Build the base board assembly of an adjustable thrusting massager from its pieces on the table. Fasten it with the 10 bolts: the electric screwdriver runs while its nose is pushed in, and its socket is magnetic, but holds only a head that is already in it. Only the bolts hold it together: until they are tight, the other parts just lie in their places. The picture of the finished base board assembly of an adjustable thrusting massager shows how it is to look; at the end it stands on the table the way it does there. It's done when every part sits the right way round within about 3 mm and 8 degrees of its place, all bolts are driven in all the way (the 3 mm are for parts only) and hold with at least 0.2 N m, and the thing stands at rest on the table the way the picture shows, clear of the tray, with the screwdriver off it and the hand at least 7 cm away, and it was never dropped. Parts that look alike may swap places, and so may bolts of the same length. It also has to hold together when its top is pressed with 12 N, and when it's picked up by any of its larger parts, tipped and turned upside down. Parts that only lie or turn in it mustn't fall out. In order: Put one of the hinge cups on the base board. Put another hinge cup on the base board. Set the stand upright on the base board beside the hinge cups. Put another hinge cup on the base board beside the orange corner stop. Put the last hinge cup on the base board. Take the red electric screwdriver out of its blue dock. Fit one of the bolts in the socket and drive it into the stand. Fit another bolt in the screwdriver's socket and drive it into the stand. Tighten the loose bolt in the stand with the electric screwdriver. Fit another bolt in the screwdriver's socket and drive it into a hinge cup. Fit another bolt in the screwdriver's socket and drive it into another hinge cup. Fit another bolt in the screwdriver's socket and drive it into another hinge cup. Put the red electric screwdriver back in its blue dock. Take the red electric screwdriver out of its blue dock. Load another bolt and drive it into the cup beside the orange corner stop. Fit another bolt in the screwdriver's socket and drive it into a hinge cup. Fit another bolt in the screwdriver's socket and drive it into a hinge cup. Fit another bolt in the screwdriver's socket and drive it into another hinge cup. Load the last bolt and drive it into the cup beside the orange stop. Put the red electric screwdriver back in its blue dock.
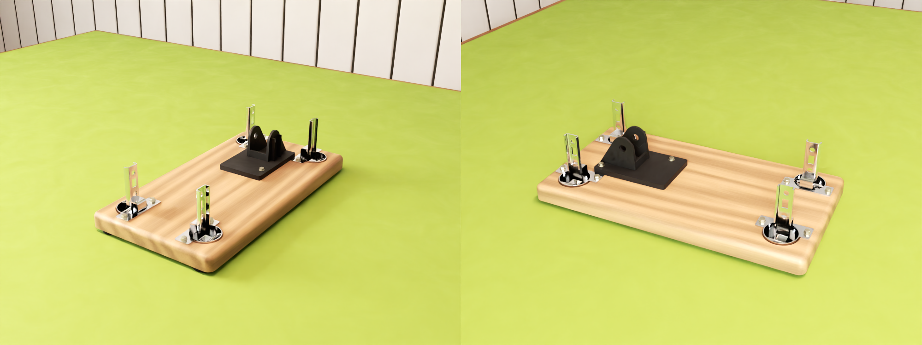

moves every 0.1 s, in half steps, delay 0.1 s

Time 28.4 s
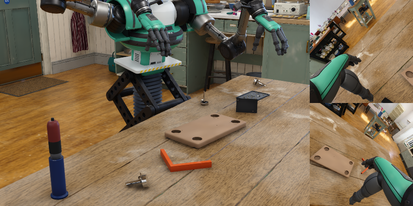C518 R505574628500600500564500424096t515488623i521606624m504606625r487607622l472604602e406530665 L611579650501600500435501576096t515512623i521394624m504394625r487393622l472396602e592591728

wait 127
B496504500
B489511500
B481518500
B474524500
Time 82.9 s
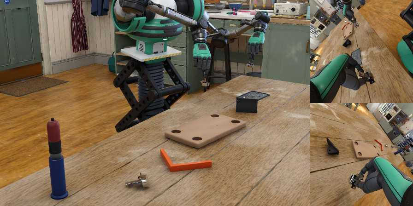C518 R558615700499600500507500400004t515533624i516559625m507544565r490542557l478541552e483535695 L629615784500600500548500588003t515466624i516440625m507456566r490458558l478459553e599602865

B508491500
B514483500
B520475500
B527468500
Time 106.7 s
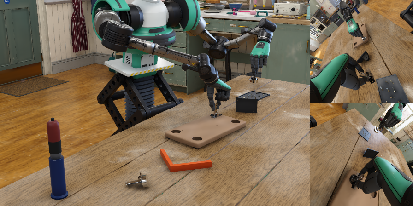C518 R563636646501600499569500573004t515533624i516560625m507544565r490542557l478541552e470559617 L615615708500600500548500588004t516466624i516440625m507456566r490458558l478459553e586602788

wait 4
Rt500503499i500497499
Rt500499500i500501500
hold
Rt500498500i500501500
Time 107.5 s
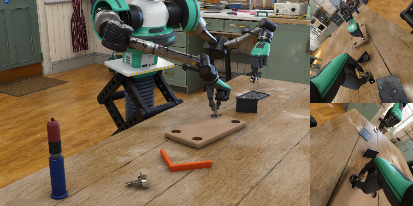C518 R563636646501600499569500573005t515532624i516561626m507544565r490542557l478541552e470559617 L615615708500600500548500588003t516466624i516440625m507456566r490458558l478459553e586602788

Rt500497500i500502500
Rt500496500i499503500
Rt500495501i499507500m500500502r500500502l500498502
Ri500505500l500499504
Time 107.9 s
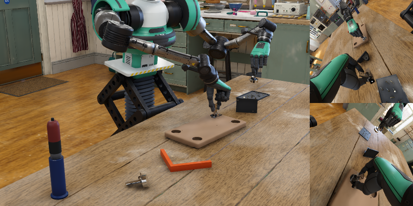C518 R563636646501600499569500573010t515529624i515564626m507544565r490542557l478541552e470560617 L615615708500600500548500588003t516466624i516440625m507456566r490458558l478459553e586602788

Rm499499507r500498506
Rt500499500r500499505l500500503
Rm500501504r499501503
Rm500500502r500500502l500500502
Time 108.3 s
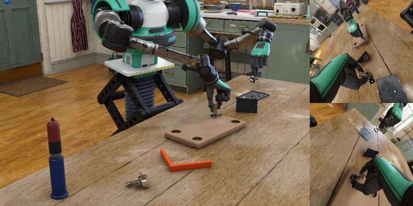C518 R563636646501600499569500573015t515526624i515569626m506543571r490541563l478540557e470560617 L615615708500600500548500588003t516466624i516440625m507456566r490458558l478459553e586602788

R501488502m500500502 Lt500493498
R499470503m500500502l501500501
R498452501r500500501
R500442500r500500501e492468498
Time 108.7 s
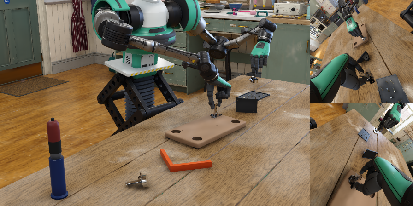C518 R563632646501600499569500573015t515526624i515569626m506543573r490541565l478540558e470558617 L615616708500600500548500588003t515466624i516440625m507456566r490458558l478459553e586602788

R500436500l500499501
R500434500
R499442498
R502452499
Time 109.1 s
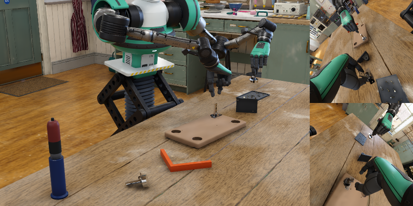C518 R563619646501600499569500573015t515526624i515569626m506543574r490540566l478539559e468552616 L615615708500600500548500588003t515466624i516440625m507456566r490458558l478459553e586602788

R502470499
hold
hold
hold
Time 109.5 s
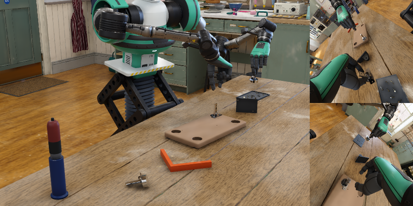C518 R563614646501600499569500573015t515526624i515569626m506543574r490540566l478539559e467550616 L615616708500600500548500588003t515466624i516440625m507456566r490458558l478459553e586602788

hold
R498498501
hold
hold
R500500500
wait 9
Lt500493498
hold
hold
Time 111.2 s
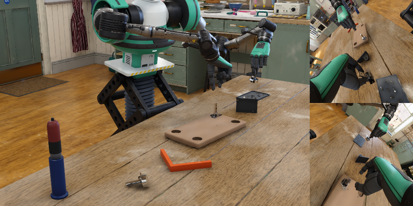C518 R563614646501600499569500573015t515526624i515569626m506543574r490540566l478539559e467550616 L615615708500600500548500588003t515466624i516440625m507456566r490458558l478459553e586602788

hold
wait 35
R497486499e498488501 L494500490
R493468495500502500500 L486500471500502500500
R476456479500512500500 L478500448499506498500
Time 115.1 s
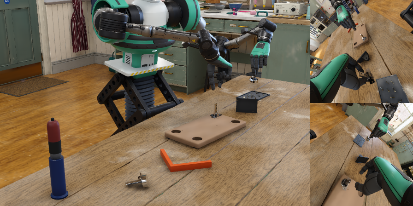C518 R563613646501600499569500573015t515526624i515569626m506543574r490540566l478539559e467549616 L615616707500600500548500588003t515466624i516440625m507456566r490458558l478459553e586602788

R454458459501522502500 L470502427499506498500
R437460446500530500500e416476497 L463502415499508498500
R431462440502532499500 L461500412499508498500
R430464438503532501500 L460500413497508499500
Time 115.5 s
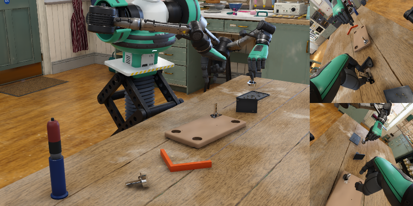C518 R555604639501600499578500562015t515526624i515569626m506543574r490540566l478539559e455544616 L609616693501600500552499585003t515466624i516440625m507456566r490458558l478459553e590603779

R433460439501532502500e414488514 L462498413496506498500
R433462439499532503500 L461502414496506498500e500508427
R433462439501532502500 L461500414496508498500
R432468437501532502500e428504523 L458504414499508498500
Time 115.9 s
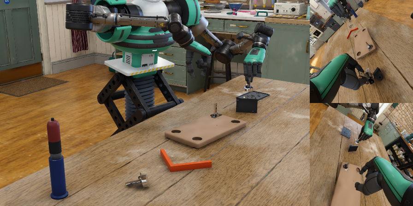C518 R540595626501600500591499542015t515526624i515569626m506543574r490540566l478539559e436542618 L601616675503600499557500582003t515466624i516440625m507456566r490458558l478459553e592604764

R434462436500532500500 L461498412496508498500e493498423
R433464439501534502500 L459500415496508498500
R432466442501534502500 L458504418499508498500
R436458440498532501500 L462500416497506499500
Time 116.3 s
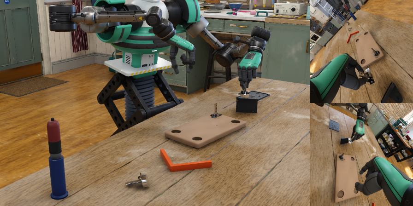C518 R526589612501600501598499518015t515526624i515569626m506543574r490540566l478539559e421545624 L593617657503600498562500579003t515466624i516440625m507456566r490458558l478459553e591604747

R434462441499530503500 L461504414497508499500
R442468450501526502500 L462506413496508498500
R456476463501520502500 L463508415496506498500
R474486478500512500500 L471524436497504499500
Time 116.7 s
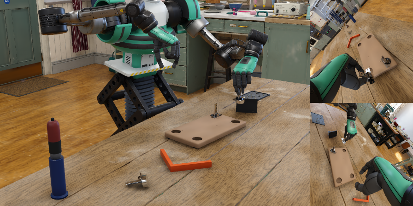C518 R512581600501600501600499496015t515526624i515569626m506543574r490540566l478539559e411547629 L585618638504600497566499575003t515466624i516440625m507456566r490458558l478459553e588601731

L485544465499504498500
L496554489
L497548499
R501498502 L498532501
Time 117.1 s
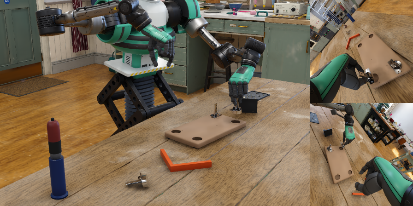C518 R509579597501600501600499491015t515526624i515569626m506543574r490540566l478539559e410548630 L581626629505600497568499573003t515466624i516440625m507456566r490458558l478459553e584600724

L498514501
hold
hold
hold
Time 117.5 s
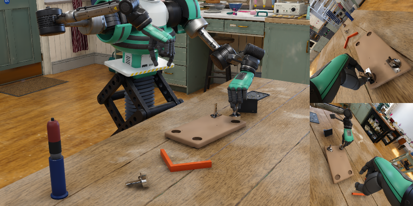C518 R509579598501600501600499491015t515526624i515569626m506543574r490540566l478539559e410548630 L580630629505600496568499573003t515466624i516440625m507456566r490458558l478459553e583602725

hold
hold
hold
hold
hold
Lt501493498
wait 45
L498502501501500497500
L497508502502500495500
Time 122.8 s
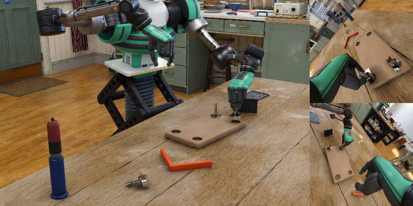C518 R509579598501600501600499491015t515526624i515569626m506543574r490540566l478539559e410548630 L580630629505600496568499573003t515466624i516440625m507456566r490458558l478459553e583602725

L498512504503500494500
L498512504503500494500
hold
L498502501
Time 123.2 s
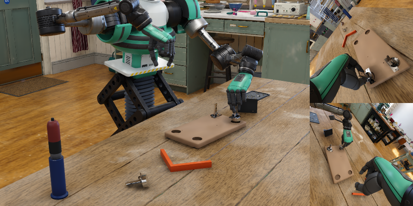C518 R509579598501600501600499491015t515526624i515569626m506543574r490540566l478539559e410548630 L580632630510600498568495573003t515466624i516440625m507456566r490458558l478459553e583602726

hold
hold
hold
hold
hold
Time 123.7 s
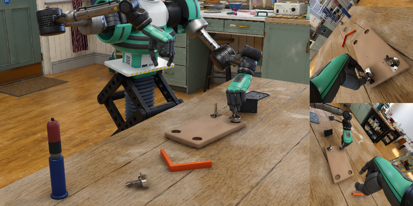C518 R509579598501600501600499491015t515526624i515569626m506543574r490540566l478539559e410548630 L580633630510599498568495573003t515466624i516440625m507456566r490458558l478459553e583602726

L501500502
L501502502
L500504500
L500504500
L498504501
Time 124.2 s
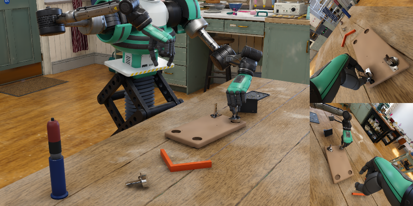C518 R509579598501600501600499491015t515526624i515569626m506543574r490540566l478539559e410548630 L580633630510599498568495573003t515466624i516440625m507456566r490458558l478459553e583602726

L499504503
L501504502
L502504499
L500498500
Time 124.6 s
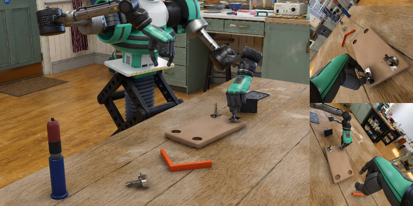C518 R509579598501600501600499491015t515526624i515569626m506543574r490540566l478539559e410548630 L580634630510599498568495573003t515466624i516440625m507456566r490458558l478459553e582603726

hold
hold
hold
hold
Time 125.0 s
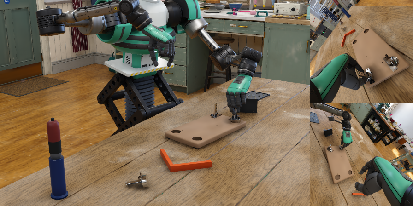C518 R509579598501600501600499491015t515526624i515569626m506543574r490540566l478539559e410548630 L580634630510599498568495573003t515466624i516440625m507456566r490458558l478459553e583602726

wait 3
L499500498
L496500498
L494500494
L494502494
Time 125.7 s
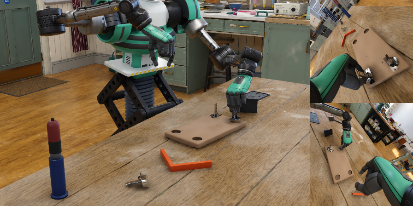C518 R509579598501600501600499491015t515526624i515569626m506543574r490540566l478539559e410548630 L580634630510599498568495573003t515466624i516440625m507456566r490458558l478459553e582602726

L495502496
hold
L499500503497500502500
L503502505496500505500
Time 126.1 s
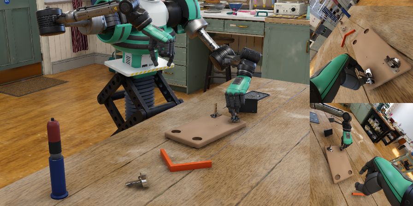C518 R509579598501600501600499491015t515526624i515569626m506543574r490540566l478539559e410548630 L579634629510599498568494573003t515466624i516440625m507456566r490458558l478459553e582602725

L506504506496500505500
L506504506498500504500
L503504505498500504500
L504504502
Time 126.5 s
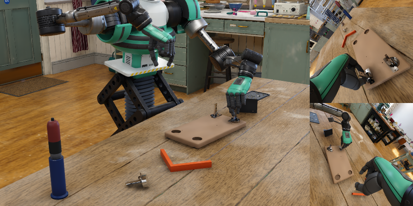C518 R509579598501600501600499491015t515526624i515569626m506543574r490540566l478539559e410548630 L579635630507600495568498573003t515466624i516440625m507456566r490458558l478459553e582604727

L504508502
L501508502
L501508502
hold
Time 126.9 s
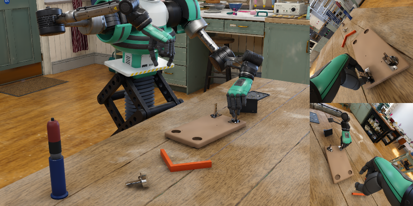C518 R509579598501600501600499491015t515526624i515569626m506543574r490540566l478539559e410548630 L580637630506600495568500573003t515466624i516440625m507456566r490458558l478459553e582604728

hold
Lt501494499
hold
hold
Lt501493498
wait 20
Lt501496499i501505499
Lt500499500i500501500
Lt500501500i500499500
Lt500501500i500499500
Lt500502500i500498500
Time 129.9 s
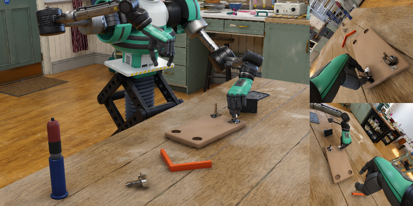C518 R509579598501600501600499491015t515526624i515569626m506543574r490540566l478539559e410548630 L580637630506600495568500573005t515467624i515438626m507456566r490458558l478459553e582604728

Lt500503500i499498500
Lt500507500i499494500m500500502r500500502l500500502
Lm500499503r500500503
Lm500499504r500502506l501502503
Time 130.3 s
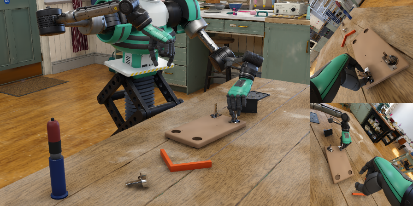C518 R509579598501600501600499491015t515526624i515569626m506543574r490540566l478539559e410548630 L580637630506600495568500573010t515471624i515435626m507456566r490458558l478459553e582604728

Lm499499503l501502503
Ll500500503
Lm500500502r500500502l500500503
L500494500m500500502
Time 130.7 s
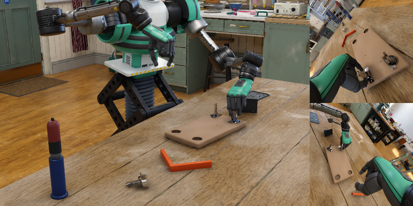C518 R509579598501600501600499491015t515526624i515569626m506543574r490540566l478539559e410548630 L580637630506600495568500573016t515474624i515431626m506455570r490460564l478461557e582604728

L497478499m500500502
L497460499
L500446500m500500501
L501438502m500501501
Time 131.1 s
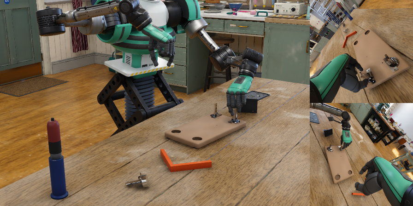C518 R509579598501600501600499491015t515526624i515569626m506543574r490540566l478539559e410548630 L580633630506600495568500573017t515475624i515431626m506455572r490459566l478461559e582603728

L500434500
L499438498m500501501
L499448498
L500464500
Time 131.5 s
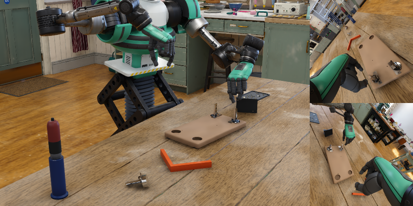C518 R509579598501600501600499491015t515526624i515569626m506543574r490540566l478539559e410548630 L580620630506600494568500573016t515475624i515431626m506456574r490459566l478461559e585599725

L501482502
hold
L500498500
hold
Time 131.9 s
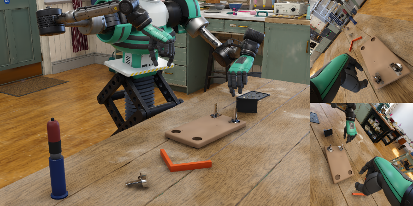C518 R509579598501600501600499491015t515526624i515569626m506543574r490540566l478539559e410548630 L580615630506600495568500573016t515475624i515431626m506457574r490459566l478461559e586598724

hold
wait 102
L503500510497506499500t500503500i500498499
L509500520495512498500t500501500i500501499
L515500535492520498500t500505500i500495500
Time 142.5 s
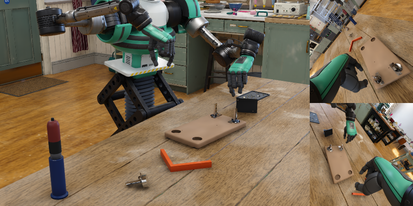C518 R509579598501600501600499491015t515526624i515569626m506543574r490540566l478539559e410548630 L580615630506600494569500572017t515475624i515431626m506457574r490459566l478461559e586598724

L519500546491528496500t500501500i500498500
L523502553489532497500t500506500i500494500
L524502555489534497500t500501500i500499500
L524506555489534497500t500506500i500495500
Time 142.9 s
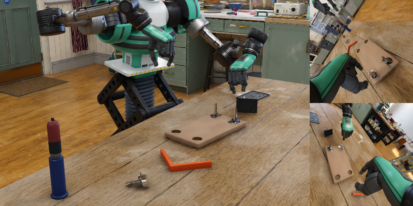C518 R509579598501600501600499491015t515526624i515569626m506543574r490540566l478539559e410548630 L584615639507599486581503558022t515479624i515427625m506457574r490459566l478461559e589600732

L524506555489534497500t500501500i500499500
L523506553489534497500t500506500i500494500
L522506552489534497500t500501500i500499500
L521506550489534497500t500506500i500495500
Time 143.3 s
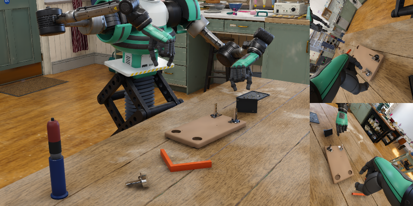C518 R509579598501600501600499491015t515526624i515569626m506543574r490540566l478539559e410548630 L589616650505597476593504536028t514483624i515423625m506457574r490459566l478461559e592601741

L523504549489534497500t500501500i500499500
L524502551489534497500t501506500i500495500
L523504553491534496500t501501500i500499500e515490535
L523506553491534496500t500506500i500495500e521482541
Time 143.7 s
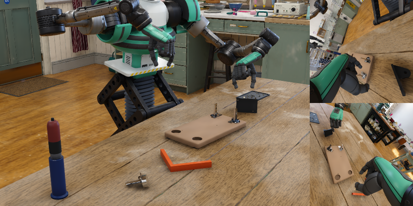C518 R509579598501600501600499491015t515526624i515569626m506543574r490540566l478539559e410548630 L594617661500594466599504511035t515487624i515419625m506457574r490459566l478461559e594601748

L524504551488534495500t500501500i500499500e525474543
L522516547489530497500t500506500i500494500e522476543
L517534538492524498500t500510500i500490500e516480539
L511544524497514499500t500515500i500485500
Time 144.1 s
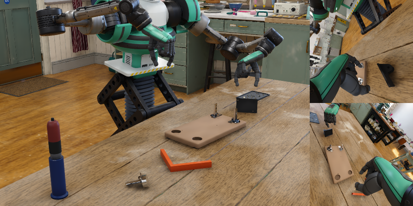C518 R509579598501600501600499491015t515526624i515569626m506543574r490540566l478539559e410548630 L598619671494591459599500486041t515492625i515415625m506457574r490459566l478461559e598597757

L506542510500506500500t500516499i500486499
L501530502i500490498
L500512500t500505499
hold
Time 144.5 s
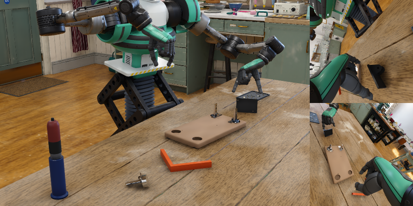C518 R509579598501600501600499491015t515526624i515569626m506543574r490540566l478539559e410548630 L600627674491591459598500480069t515510624i515396624m506457574r490459566l478461559e598597761

hold
hold
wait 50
L501504502
L505516504
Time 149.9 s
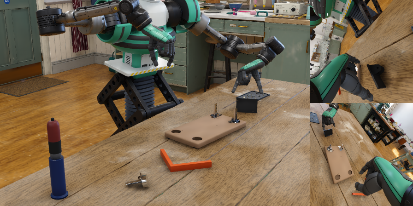C518 R509579598501600501600499491015t515526624i515569626m506543574r490540566l478539559e410548630 L600627674492591459598500480071t515512623i515396624m506457574r490459566l478461559e598597761

L506528506499498498500
L504532507
L503532505
L502528503
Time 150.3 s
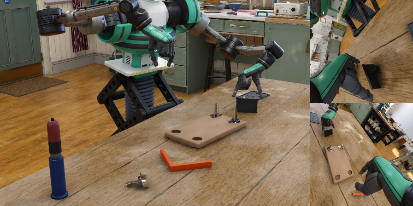C518 R509579598501600501600499491015t515526624i515569626m506543574r490540566l478539559e410548630 L601633675493591458598499480071t515512623i515396624m506457574r490459566l478461559e597598762

L498524501
L498514501
L500504500
hold
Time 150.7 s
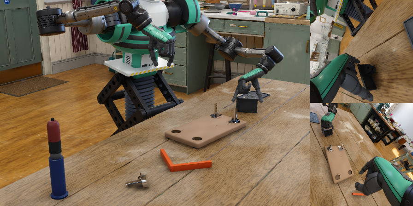C518 R509579598501600501600499491015t515526624i515569626m506543574r490540566l478539559e410548630 L601638676493591458598499480071t515512623i515396624m506457574r490459566l478461559e597599762

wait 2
Lt500494501i500502500
Lt500491501i500505501
Lt500492501i500505501
Lt500494500
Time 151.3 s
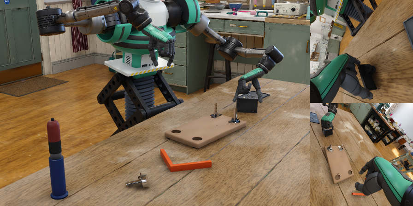C518 R509579598501600501600499491015t515526624i515569626m506543574r490540566l478539559e410548630 L601637676493591458598499480062t515506624i515401626m506457574r490459566l478461559e597599762

Lt500496501i500499500
Lt500493501i500502500m500500498r500500498l501500499
Lt500489501i500507501m500500497r500500497l501500497
Lm500500497r500500497
